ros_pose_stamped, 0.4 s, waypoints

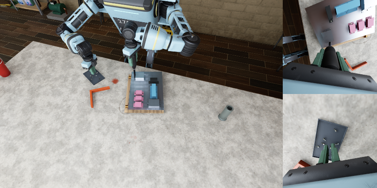R 466 -162 39, 0 -1 -100, -100 0 0, 10. L 425 139 183, 1 1 -100, 97 -23 0, 37. Base. Camera 1094 458 857, -55 -23 -81, -34 94 -3
right_pose: {position: {x: 0.4656, y: -0.1621, z: 0.0395}, orientation: {x: 0.707, y: -0.707, z: 0.005, w: 0.003}}
right_gripper: {position: 0.0101}
left_pose: {position: {x: 0.4247, y: 0.1387, z: 0.1832}, orientation: {x: -0.784, y: -0.621, z: -0.005, w: 0.001}}
left_gripper: {position: 0.0372}
base: {forward: 0.0000, left: 0.0000, turn_left: 0.000}

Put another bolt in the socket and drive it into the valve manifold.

right_pose: {position: {x: 0.4657, y: -0.1610, z: 0.0243}, orientation: {x: 0.684, y: -0.729, z: 0.005, w: 0.003}}
left_pose: {position: {x: 0.4252, y: 0.1378, z: 0.1771}, orientation: {x: -0.784, y: -0.621, z: -0.004, w: 0.002}}
left_gripper: {position: 0.0273}
base: {forward: 0.0000, left: -0.0001, turn_left: 0.000}
